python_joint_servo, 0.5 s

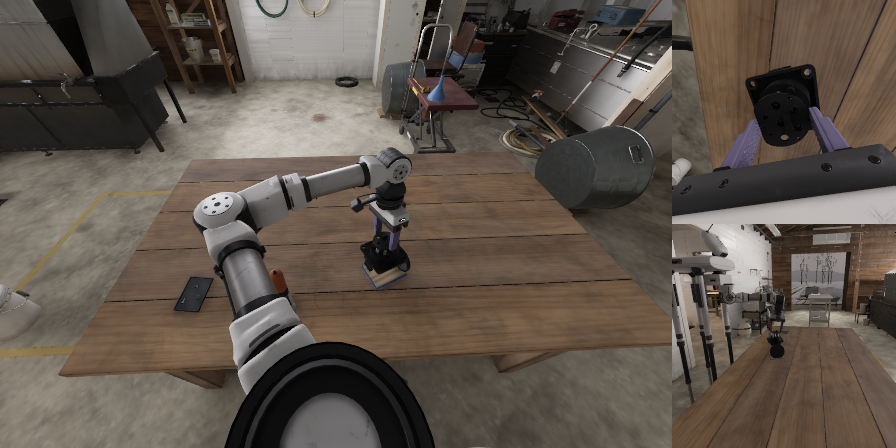R joints -35 87 88 108 84 92 -6, 667 -165 945, -13 -6 -99, 91 39 -14, 63. Torso joints 690. Base. Camera 249 -4 1479, 67 -3 -75, -5 -100 0
arm.servo_j([-0.618, 1.520, 1.543, 1.885, 1.472, 1.600, -0.104])
arm.gripper.move(0.063)
torso.move(0.690)
base.move(0.000, 0.000, 0.000)

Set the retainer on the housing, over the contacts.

arm.servo_j([-0.621, 1.526, 1.556, 1.916, 1.509, 1.584, -0.130])
arm.gripper.move(0.053)
